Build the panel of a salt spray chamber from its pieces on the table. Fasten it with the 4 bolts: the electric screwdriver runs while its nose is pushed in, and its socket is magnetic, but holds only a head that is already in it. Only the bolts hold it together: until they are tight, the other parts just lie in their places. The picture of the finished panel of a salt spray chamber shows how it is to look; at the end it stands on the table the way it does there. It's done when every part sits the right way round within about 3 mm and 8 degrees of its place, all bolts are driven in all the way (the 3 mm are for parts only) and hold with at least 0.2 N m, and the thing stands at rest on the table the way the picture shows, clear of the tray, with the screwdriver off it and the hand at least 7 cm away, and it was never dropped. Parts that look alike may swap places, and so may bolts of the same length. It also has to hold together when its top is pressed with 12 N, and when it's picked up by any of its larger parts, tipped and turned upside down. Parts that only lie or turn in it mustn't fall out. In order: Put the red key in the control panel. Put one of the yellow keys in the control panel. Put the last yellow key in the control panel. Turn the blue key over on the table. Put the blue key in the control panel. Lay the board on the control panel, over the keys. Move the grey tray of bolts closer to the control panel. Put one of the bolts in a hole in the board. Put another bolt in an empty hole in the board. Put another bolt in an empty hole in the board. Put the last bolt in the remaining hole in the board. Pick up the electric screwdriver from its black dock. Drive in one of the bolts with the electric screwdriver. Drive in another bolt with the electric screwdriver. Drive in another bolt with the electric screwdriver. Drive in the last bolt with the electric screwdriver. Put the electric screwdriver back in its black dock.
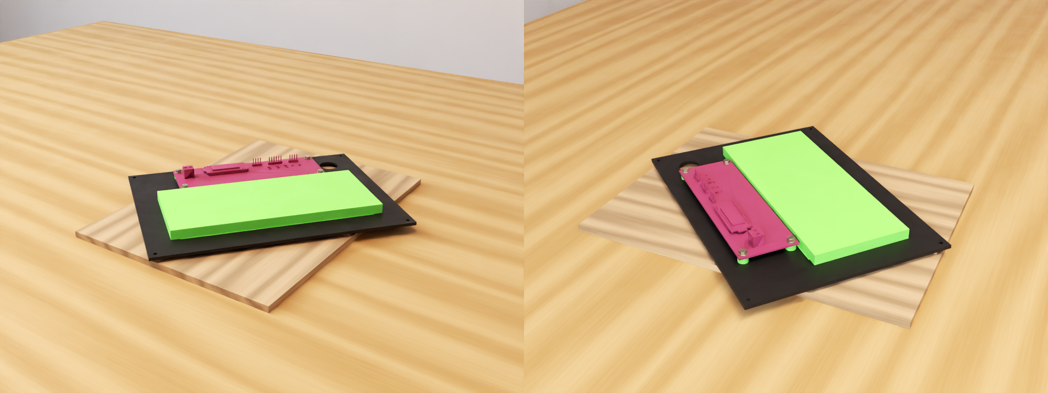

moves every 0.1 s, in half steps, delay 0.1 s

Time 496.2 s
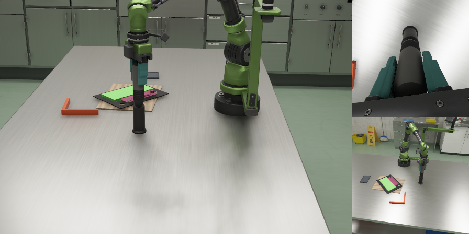C522 R474632651500600500552500415038e538549687

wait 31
R499496498
R500482500
R500462500
R500444500
R500432500
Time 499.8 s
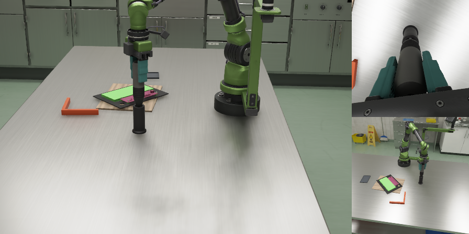C522 R474628651500600500552500415037e538549688

R499428498
R498432501
R498438501
R497446504
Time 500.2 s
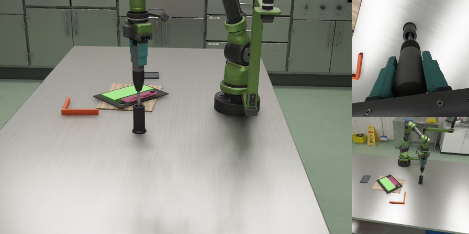C522 R474614651500600500552499415037e540548690

R491472522500504500500
R482496548500510500500
R473508573500520500500
R468510591500528500500
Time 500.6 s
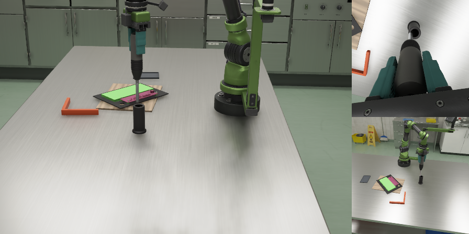C522 R472608656500600499549499413037e541547692

R466512603500534500500
R464512604500536500500
R461514603502538499500
R461516603503538501500
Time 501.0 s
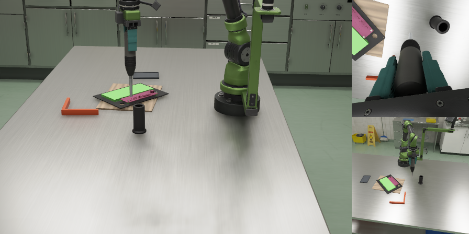C522 R465611677500600499527499404037e540547696

R463514603501534502500
R468514602500528500500
R467516596500526500500
R470518585500526500500
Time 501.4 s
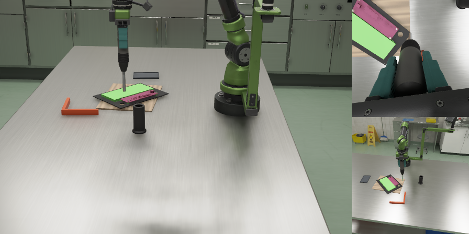C522 R458614696500600499505499400037e534548699

R477516564501524502500
R485514541503518501500
R491510522500512500500
R495508512500508500500
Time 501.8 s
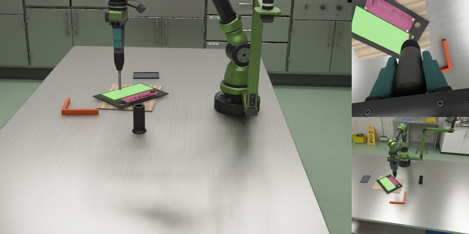C522 R453618713500600500486500401037e528551701

R498506505500506500500
R501504502
hold
R500498500
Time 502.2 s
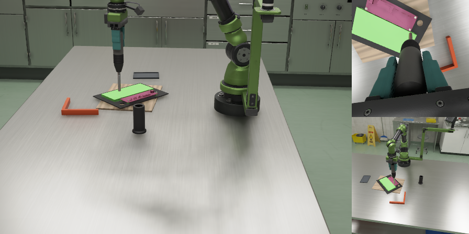C522 R452621715500600500481500402037e527551701

hold
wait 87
R502504499
R506512499
R510518497
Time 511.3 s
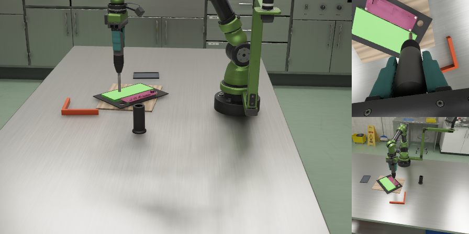C522 R452622715500600500481500402037e527551701

R508518498
R506516499
R503510501
R500506500
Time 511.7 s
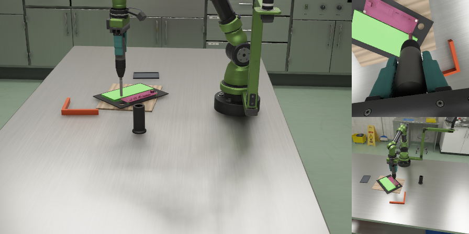C522 R454626715500600500481500402037e528551701

R500504500
R500502500
R500500500
hold
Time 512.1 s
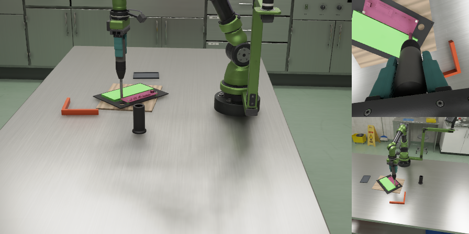C522 R454627715500600500481500402037e528551701

R500500500
hold
R497498499
hold
